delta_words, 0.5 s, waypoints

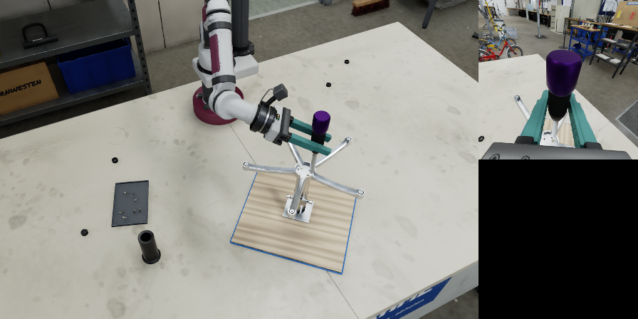R 193 723 680, 92 37 -14, -15 0 -99, 31. Camera 1014, 0 75 66, 100 0 0

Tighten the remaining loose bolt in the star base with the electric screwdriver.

R left 4 down 3 away 1 tipnear 1 close 31
